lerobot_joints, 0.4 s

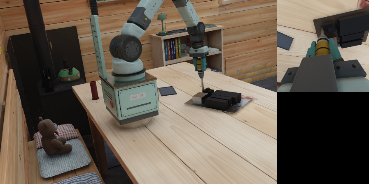R joints -12 38 3 109 -11 32 -3, 455 65 169, 3 -7 -100, 44 -90 7, 35. Camera -417 -1296 622, 32 89 -33, 92 -37 -11
{"j1.pos": -11.8, "j2.pos": 38.2, "j3.pos": 2.8, "j4.pos": 109.3, "j5.pos": -11.4, "j6.pos": 32.3, "j7.pos": -2.8, "grip.pos": 38}

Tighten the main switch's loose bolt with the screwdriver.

{"j1.pos": -11.8, "j2.pos": 38.9, "j3.pos": 2.7, "j4.pos": 108.8, "j5.pos": -11.4, "j6.pos": 32.8, "j7.pos": -2.7, "grip.pos": 0}
